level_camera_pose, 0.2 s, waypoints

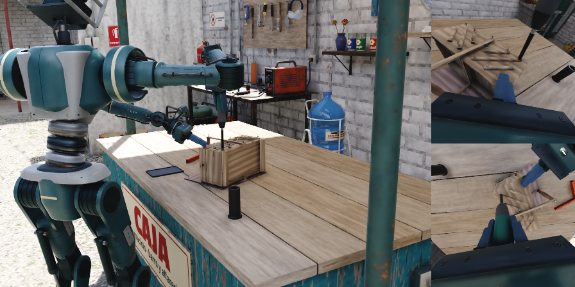R 14 279 1691, 14 99 9, -57 0 82, 32. L -61 431 1747, 86 47 -19, -22 1 -98, 0. Base. Camera 599, -1 24 97, 100 3 0
R504570673514599509443500582032 L485608687586547481478501402000 B500500500

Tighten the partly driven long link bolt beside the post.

R504571673514599509443501582000
